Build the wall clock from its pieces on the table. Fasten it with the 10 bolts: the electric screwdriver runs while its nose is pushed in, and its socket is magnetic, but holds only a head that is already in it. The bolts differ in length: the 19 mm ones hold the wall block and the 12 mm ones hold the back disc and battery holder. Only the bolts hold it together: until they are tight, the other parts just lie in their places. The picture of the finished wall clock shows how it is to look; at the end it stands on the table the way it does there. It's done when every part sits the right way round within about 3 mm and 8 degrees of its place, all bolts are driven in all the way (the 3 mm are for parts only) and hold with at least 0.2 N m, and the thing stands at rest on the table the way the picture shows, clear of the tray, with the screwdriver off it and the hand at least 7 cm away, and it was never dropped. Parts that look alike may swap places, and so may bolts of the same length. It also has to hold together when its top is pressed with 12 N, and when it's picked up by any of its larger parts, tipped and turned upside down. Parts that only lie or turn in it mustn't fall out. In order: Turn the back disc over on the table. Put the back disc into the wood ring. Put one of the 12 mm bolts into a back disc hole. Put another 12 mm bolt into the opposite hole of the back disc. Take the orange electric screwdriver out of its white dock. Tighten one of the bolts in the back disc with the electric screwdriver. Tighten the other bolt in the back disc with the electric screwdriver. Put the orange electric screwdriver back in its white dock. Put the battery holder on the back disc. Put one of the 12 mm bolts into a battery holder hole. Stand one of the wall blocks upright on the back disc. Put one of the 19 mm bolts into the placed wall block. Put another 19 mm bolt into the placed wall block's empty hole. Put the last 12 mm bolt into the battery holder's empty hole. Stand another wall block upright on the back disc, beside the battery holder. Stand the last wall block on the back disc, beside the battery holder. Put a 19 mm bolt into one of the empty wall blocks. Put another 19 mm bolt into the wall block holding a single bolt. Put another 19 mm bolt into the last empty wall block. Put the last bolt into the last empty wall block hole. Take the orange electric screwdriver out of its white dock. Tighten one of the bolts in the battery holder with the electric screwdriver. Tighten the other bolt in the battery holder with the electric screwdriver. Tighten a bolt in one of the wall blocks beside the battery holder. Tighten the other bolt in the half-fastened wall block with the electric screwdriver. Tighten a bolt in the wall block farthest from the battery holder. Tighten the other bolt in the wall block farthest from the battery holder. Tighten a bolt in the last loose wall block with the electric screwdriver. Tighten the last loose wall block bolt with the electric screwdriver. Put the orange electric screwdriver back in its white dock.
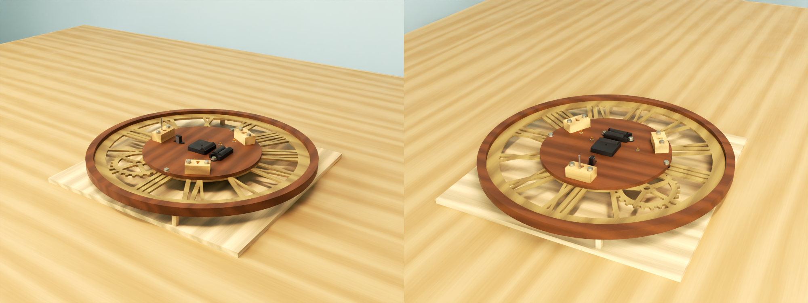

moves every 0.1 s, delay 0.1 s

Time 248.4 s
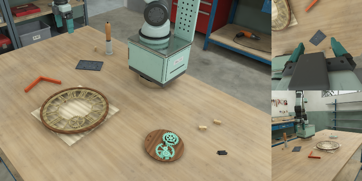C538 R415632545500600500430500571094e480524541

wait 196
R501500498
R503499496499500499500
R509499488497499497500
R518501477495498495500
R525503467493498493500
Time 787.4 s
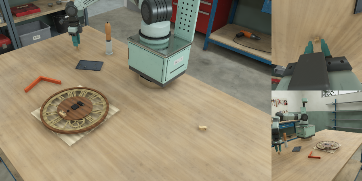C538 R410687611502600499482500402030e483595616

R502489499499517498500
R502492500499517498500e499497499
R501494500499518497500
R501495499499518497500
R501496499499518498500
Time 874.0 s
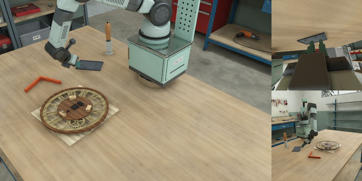C538 R424685545525573564407500536018e448569507

R516506525513507493500
R516508522512506494500
R511507515508504496500
R506505508504502498500
R502502504502501499500
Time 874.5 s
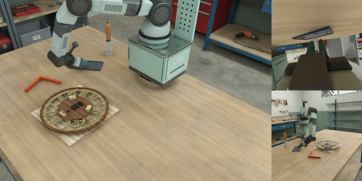C538 R431688557539555574412500547018e444582506

hold
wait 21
R500501500500500500503
R500503500
R500505500
R499508501500499500496
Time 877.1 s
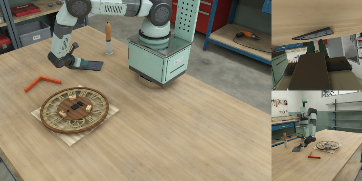C538 R431689558540554574412500547021e444584506

R499511501500498500500
R499510501
R499508500500500500507
R500505501
hold
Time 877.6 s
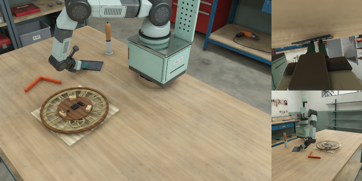C538 R431694558538554575411500546017e443588506

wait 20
R500501499
hold
R500502499499501500500
R500502499
hold
hold
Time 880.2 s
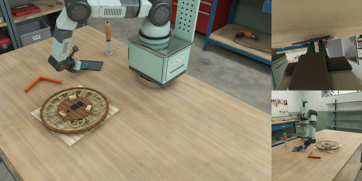C538 R431694558539554574412500547017e443589507

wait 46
R500502500500500500483
hold
hold
R501503500499500501500
hold
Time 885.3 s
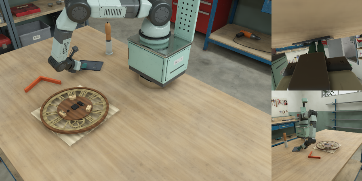C538 R431694558539554575411500547006e443589506

R501502500499500500500
hold
hold
R501499499
R501495498499499501500
R499489495497498502500
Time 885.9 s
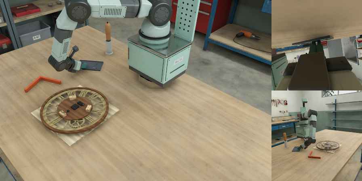C538 R431694558539555574411500546006e443588506

R497485489494496503500
R496485482491493504500
R496489477489491505500
R496491474487491505500
R496492474486491505500
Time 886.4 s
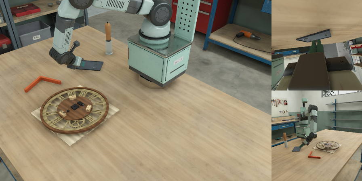C538 R429687549526568569407500536006e447574504

R495493473486490505500
R495494473486490504500
R495494472485490503500
R496495473485490503500
R497496473486490503500
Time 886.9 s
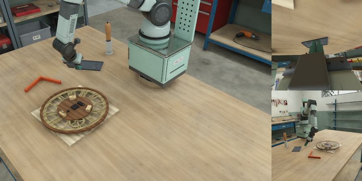C538 R427684535510584553402500519006e454559506

R496496472486490502500
R496496472485491501500
R497496471485491500500
R498495471485490500500
R498495471485490500500
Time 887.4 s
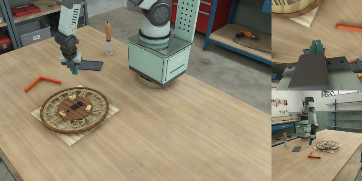C538 R426681518500597526400500499006e457550513

R498495471485490499500
R499496472485490498500
R499496473485491498500
R499496473485491498500
R499496473485490497500
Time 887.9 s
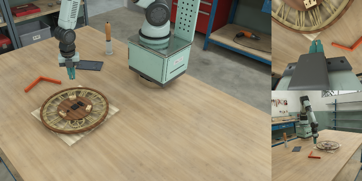C538 R426678503500600499402500480006e455548528

R500497471485489496500
R500497471486490496500
R499497472486491496500
R499499473486491495500
R501503473487491494500
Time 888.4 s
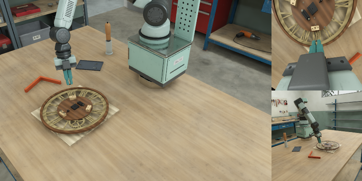C538 R426677487511596473408500462006e450556544

R502506478489492495500
R502510484492494497500
R501511491495497498500
R500508496
R500505499
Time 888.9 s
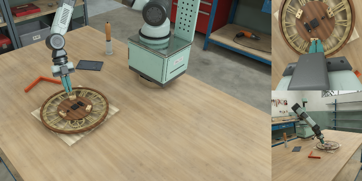C538 R427681478522589461413500451006e443571552

hold
hold
hold
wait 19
R499502500
R499504500
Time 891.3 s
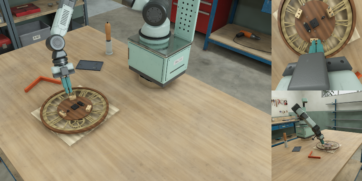C538 R427682478522589461412500452006e443572552

R500505499
R500505499
R500504500
R500502500
R500501500
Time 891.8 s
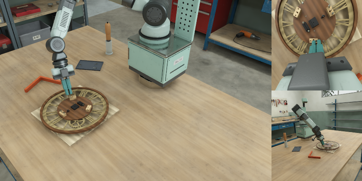C538 R426684478522589461412500452006e442574551

R500501500
hold
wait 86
R500501500
R500503499
R500504500
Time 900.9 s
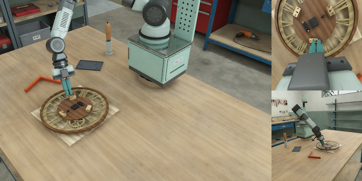C538 R426684478522589461412500452006e442574551

R500505500
hold
R500502500500500500514
R500501500500500500504
hold
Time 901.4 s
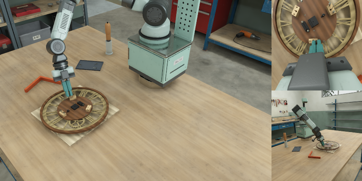C538 R426686478522589461412500452006e442576551

hold
hold
hold
hold
hold
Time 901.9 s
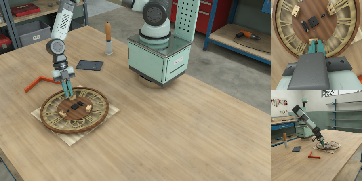C538 R426686477522589461413500452010e442576551

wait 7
R499499500
R499496501
R500493501500501500500
R501491502500502498500
R501491505501505496500
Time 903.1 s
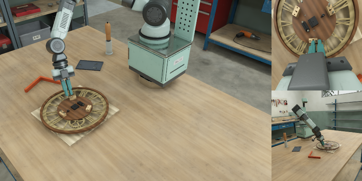C538 R426685478521589461412500452010e442575551

R502492509502508494500
R503495512503510493500
R503498514504512492508
R503500514503513491500
R504501514503513491500
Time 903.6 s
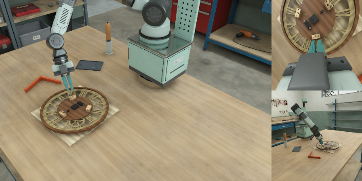C538 R427681483525589461406512467014e444571554

R504501514503512491500
R503501514503512491500
R503502513504513491500
R504502512504513491500
R503501513503513491500
